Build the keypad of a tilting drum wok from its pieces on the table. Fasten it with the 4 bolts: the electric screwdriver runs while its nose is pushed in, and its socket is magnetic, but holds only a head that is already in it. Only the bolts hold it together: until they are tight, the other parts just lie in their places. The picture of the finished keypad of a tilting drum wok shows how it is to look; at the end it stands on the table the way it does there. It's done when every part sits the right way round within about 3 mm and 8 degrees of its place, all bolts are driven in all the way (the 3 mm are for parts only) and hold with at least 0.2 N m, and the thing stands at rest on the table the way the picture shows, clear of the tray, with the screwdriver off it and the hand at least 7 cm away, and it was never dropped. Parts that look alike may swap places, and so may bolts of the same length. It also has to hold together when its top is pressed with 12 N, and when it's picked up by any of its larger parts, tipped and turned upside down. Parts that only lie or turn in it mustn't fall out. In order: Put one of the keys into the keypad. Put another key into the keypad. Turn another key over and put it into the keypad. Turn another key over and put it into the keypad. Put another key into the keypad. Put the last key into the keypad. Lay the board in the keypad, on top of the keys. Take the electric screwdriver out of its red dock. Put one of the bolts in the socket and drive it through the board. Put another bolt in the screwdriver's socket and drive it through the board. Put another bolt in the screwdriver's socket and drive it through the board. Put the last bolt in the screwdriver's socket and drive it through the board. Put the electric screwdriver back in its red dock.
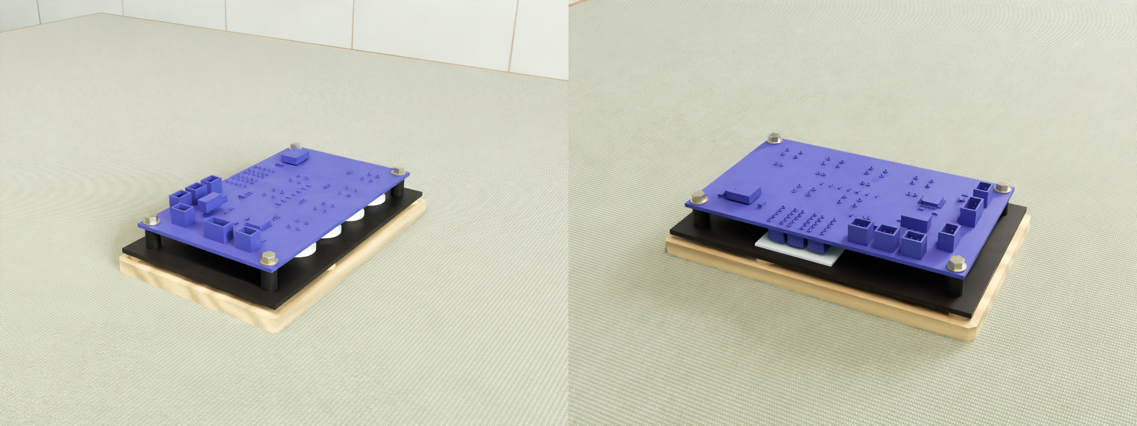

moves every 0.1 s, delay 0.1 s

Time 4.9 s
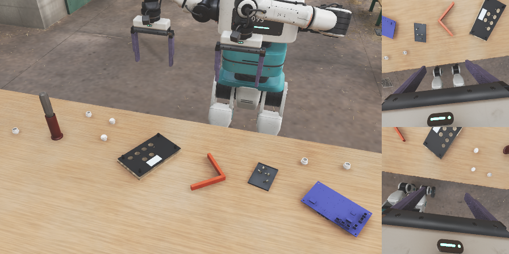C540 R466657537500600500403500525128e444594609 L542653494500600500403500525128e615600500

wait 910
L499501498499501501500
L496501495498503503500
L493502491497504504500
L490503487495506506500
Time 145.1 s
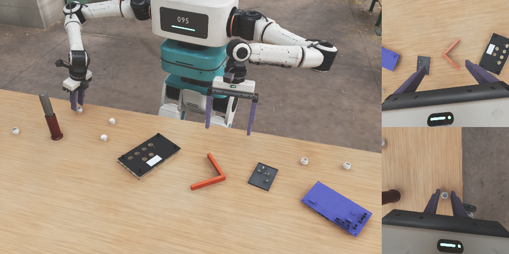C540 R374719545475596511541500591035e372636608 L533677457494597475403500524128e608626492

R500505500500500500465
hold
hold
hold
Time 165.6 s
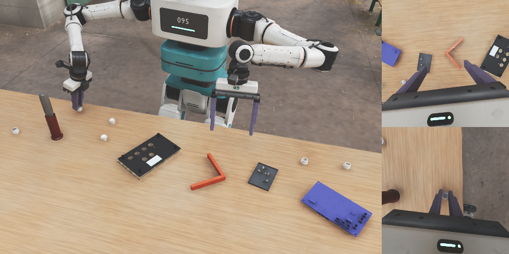C540 R374717545475596511541500591019e372637609 L539680457498597476401501512098e612627496

R516482490500493499500 L543516504502473497460
R524485484500490498500 L548518505501469497460
R531489478500487498500 L551518505501468497460
R538494473500484498500 L552518505500467496477
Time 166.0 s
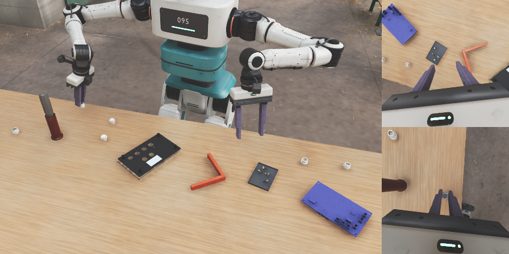C540 R383710539475597508529500596019e372638602 L559687459511597480405504470047e621627505

R543497470500482498500 L552519506499467496500
R545498468500481498500 L552519506497468495500
R546499467500480498500 L552518505496468494500
R546499467499480499500 L552518505495468494500
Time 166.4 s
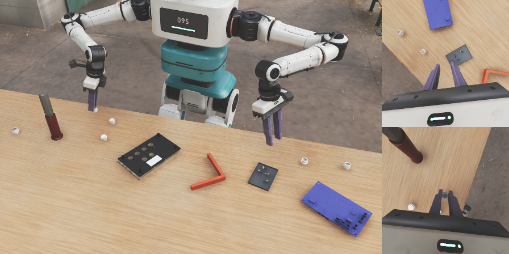C540 R402709526477597501501499600019e375643585 L582695462526596486432508427035e627626514

R546499468499480499500 L551518505494469494500
R546498469499480499500 L547519506494472494500
R545498468499480500500 L540519505494475494500
R545498467499480500500 L532520504495480495500
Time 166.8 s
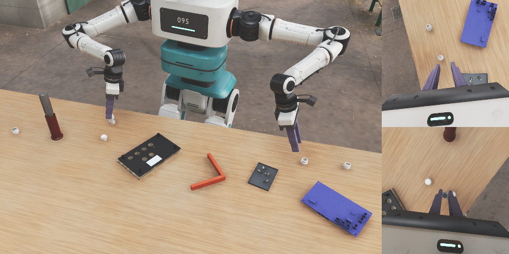C540 R422708512478597493471500596019e383647565 L603704465539592493471505404035e630624520

R546498467499480500500 L525520503496486497500
R546498467498480500500 L515519502497492498500
R545498468498480501500 L507516501498496499500
R542500469498481501500 L503511500
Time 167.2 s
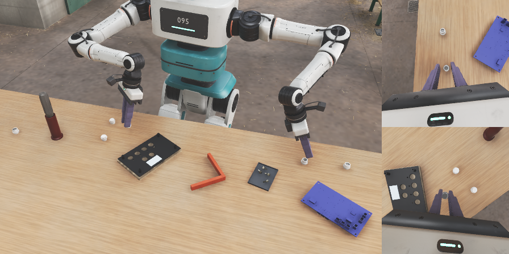C540 R442707497480597486443500582019e396647548 L613712466544590496490501400035e630624520

R539503472498483501500 L501507499
R532506477498486501500 L499504499500500500500
R525509482499489501500
R516511489499493500500
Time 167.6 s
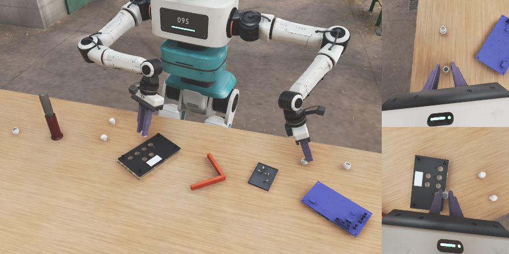C540 R458709486482596480425500567019e407646539 L613715465544590496491500400035e629625519

R509512494499496500500
R504510498
R501507500
hold
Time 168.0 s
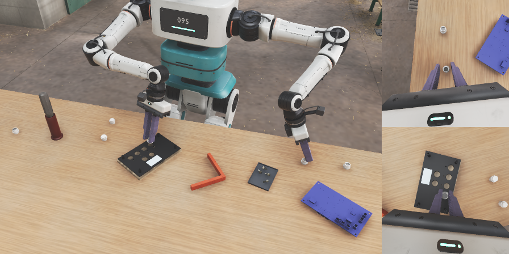C540 R462714484483596478422500562019e409648538 L613715465544590496491500400035e629625519

hold
R500500500
hold
hold
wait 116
